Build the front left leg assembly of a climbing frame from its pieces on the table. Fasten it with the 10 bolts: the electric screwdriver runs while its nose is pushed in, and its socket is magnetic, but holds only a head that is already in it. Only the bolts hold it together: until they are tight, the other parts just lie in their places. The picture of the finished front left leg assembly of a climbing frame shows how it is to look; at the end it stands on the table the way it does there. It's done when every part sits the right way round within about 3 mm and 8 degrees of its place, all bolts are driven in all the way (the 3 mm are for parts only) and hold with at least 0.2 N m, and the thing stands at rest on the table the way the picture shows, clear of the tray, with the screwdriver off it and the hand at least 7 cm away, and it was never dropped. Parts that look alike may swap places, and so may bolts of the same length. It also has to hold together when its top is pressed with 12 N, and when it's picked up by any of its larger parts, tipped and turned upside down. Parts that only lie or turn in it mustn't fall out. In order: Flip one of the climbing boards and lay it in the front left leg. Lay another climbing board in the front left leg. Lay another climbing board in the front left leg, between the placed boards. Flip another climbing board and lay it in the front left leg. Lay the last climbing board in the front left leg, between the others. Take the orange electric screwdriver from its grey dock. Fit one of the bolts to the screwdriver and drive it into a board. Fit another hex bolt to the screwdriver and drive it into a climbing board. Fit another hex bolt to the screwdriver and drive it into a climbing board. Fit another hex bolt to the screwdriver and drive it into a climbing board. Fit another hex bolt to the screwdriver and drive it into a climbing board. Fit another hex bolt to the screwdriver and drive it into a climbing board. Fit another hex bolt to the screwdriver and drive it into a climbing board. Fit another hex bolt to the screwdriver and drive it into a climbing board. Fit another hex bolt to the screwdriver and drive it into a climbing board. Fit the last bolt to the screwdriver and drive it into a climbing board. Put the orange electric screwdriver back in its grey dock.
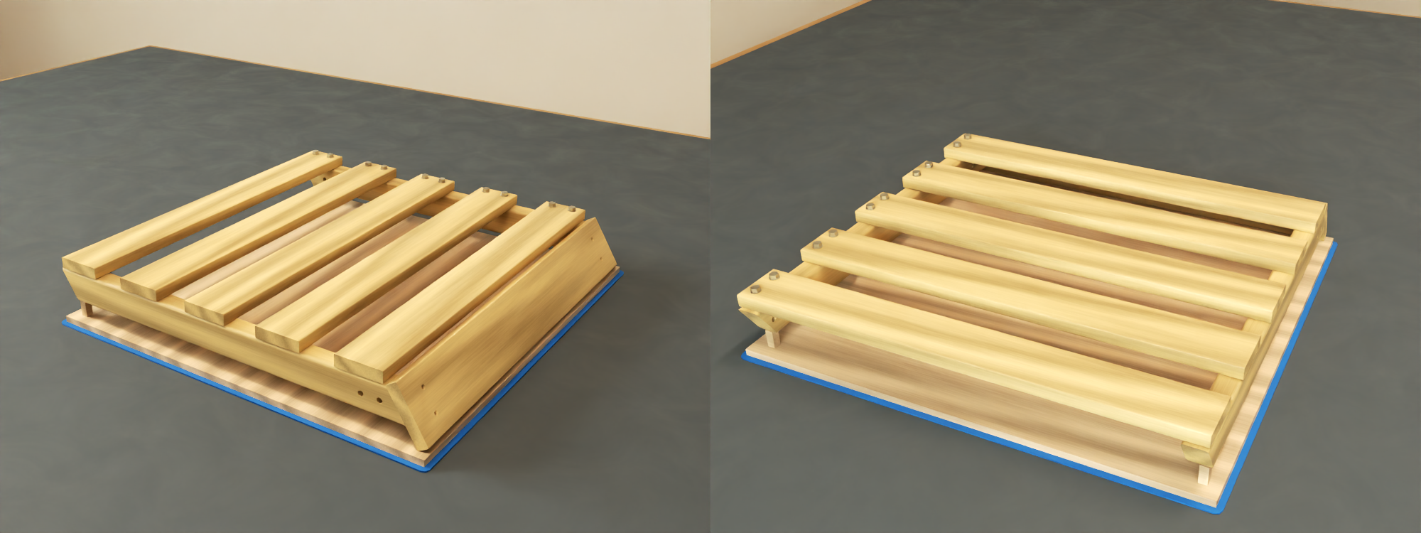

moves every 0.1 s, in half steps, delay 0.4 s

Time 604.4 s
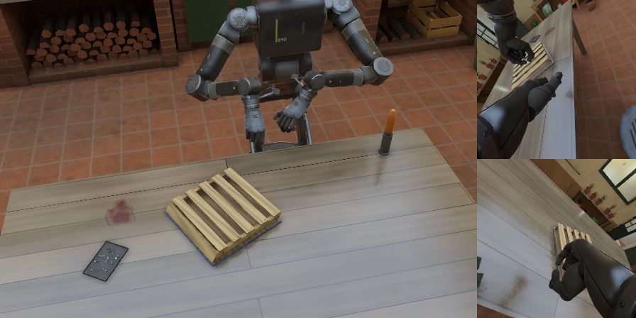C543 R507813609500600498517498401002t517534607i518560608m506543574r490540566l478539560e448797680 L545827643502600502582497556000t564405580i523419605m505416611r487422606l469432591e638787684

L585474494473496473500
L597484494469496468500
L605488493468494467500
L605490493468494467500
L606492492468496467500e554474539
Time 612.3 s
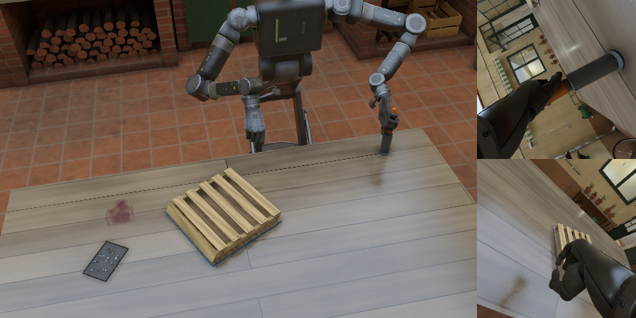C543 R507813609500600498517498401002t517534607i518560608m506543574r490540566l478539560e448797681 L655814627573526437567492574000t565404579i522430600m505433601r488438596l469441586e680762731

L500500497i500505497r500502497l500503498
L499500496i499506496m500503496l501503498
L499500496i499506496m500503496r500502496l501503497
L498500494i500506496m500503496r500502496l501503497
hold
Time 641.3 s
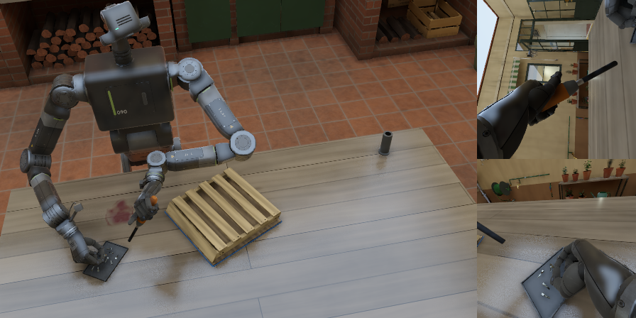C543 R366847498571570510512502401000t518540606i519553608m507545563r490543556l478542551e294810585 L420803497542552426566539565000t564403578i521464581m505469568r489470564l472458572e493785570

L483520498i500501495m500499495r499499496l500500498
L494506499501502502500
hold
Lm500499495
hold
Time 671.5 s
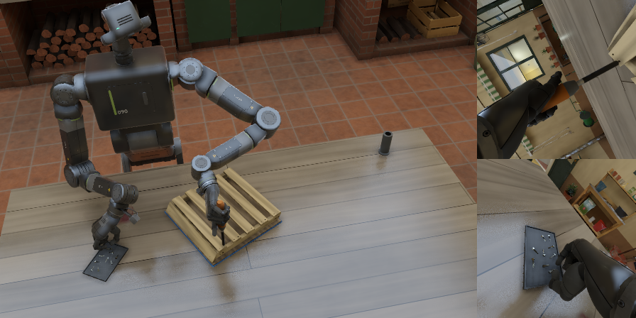C543 R368847513493600495420492441003t517534606i518560608m507544574r490540566l479539560e335821579 L487802497586529459546489588000t565403578i521468578m506471565r489472561l472459571e515777592

hold
hold
hold
hold
hold
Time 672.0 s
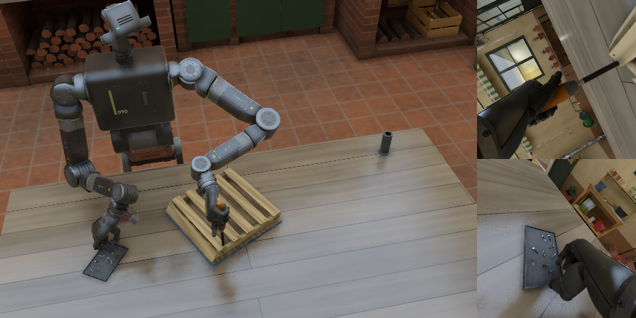C543 R368847513493600495420492441003t517534606i518560608m507544574r490540566l479539560e335821579 L487802497586530459546488588000t565404578i521468578m506471565r489472561l472459571e514777591

hold
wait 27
L497502500
L498510501
L498516501
L500516503
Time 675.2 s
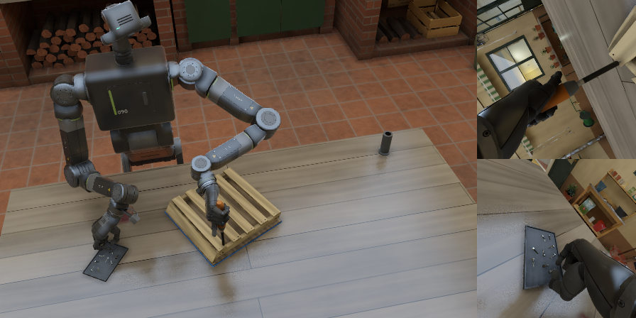C543 R368847513493600495420492441003t517534606i518560608m507544574r490540566l479539560e335821579 L487802497586529459546489588000t565404578i521468578m506471565r489472561l472459571e514777591

hold
L500512503
L501512502
L501514502
hold
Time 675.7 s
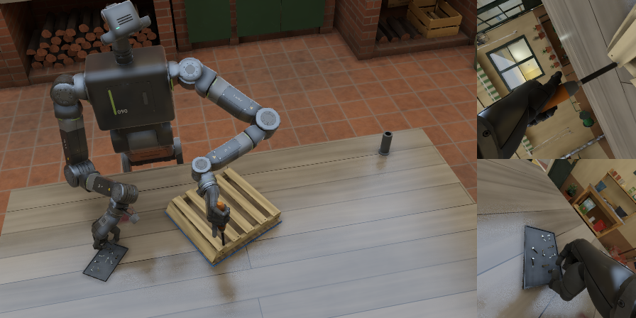C543 R368846513494600495420492441003t517534606i518560608m507544574r490540566l479539560e335821579 L487803497586530459546489588000t565404578i521468578m506471565r489472561l472459571e514778592

L498512501
hold
L498510501
hold
hold
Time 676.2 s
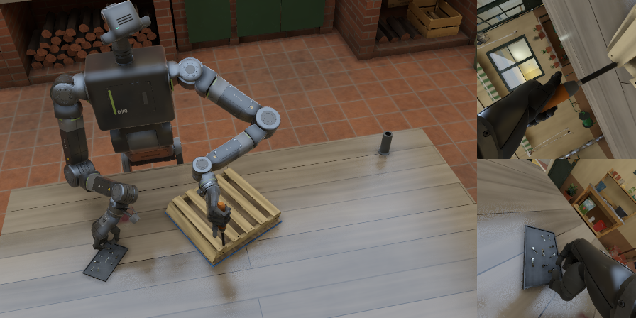C543 R368846513494600495420492441003t517534606i518560608m507544574r490540566l479539560e335821579 L488803497586530459546490588000t564404578i521468578m506471565r489472561l472459571e514778592

hold
L498512501
hold
hold
hold
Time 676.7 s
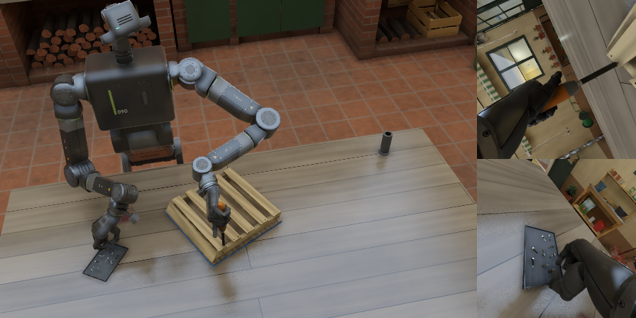C543 R368846513493600495420492441003t517534606i518560608m507544574r490540566l479539560e335821579 L488803497586530459546490588000t565404578i521468578m506471565r489472561l472459571e514778592

R499500498
hold
hold
L498512504
hold
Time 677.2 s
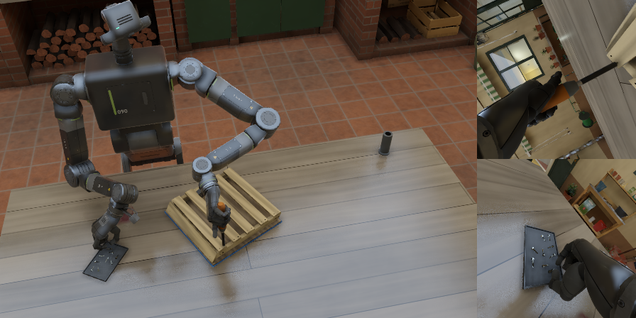C543 R368846513494600495420492441003t517534606i518560608m507544574r490540566l479539560e335821579 L488804497586530459546490588000t565404578i521468578m506471565r489472561l472459571e514778592

hold
hold
hold
hold
L498512501
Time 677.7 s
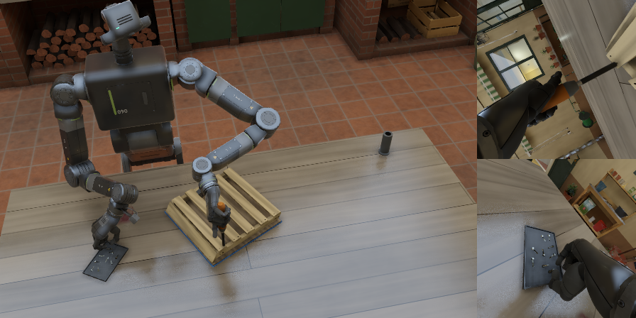C543 R368846513494600495420492441003t517534606i518560608m507544574r490540566l479539560e335821579 L488804497586530459546490588000t564404578i521468578m506471565r489472561l472459571e514778592

hold
hold
hold
hold
hold
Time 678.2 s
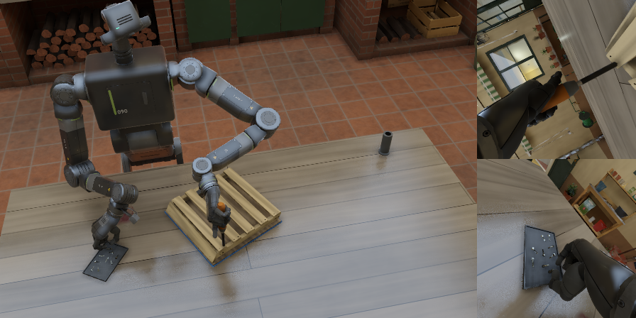C543 R368846513493600495420492441003t517534606i518560608m507544574r490540566l479539560e335821579 L488804497586530459546490588000t564404578i521468578m506471565r489472561l472459571e514778592

hold
L498512501
hold
hold
hold
